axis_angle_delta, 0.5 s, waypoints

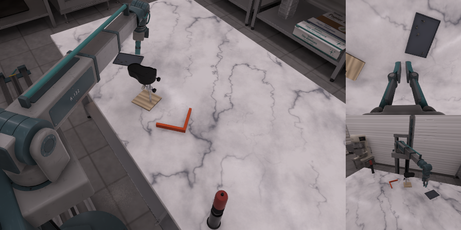R 641 497 124, -8 13 -99, 52 85 6, 11. Base. Camera 136 -548 972, 37 54 -76, 82 -57 0

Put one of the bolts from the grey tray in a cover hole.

position: 3.7 7.9 -7.9; rotation: 0.01 0.23 -0.97 22.5
base: 0.0 0.1 0.0
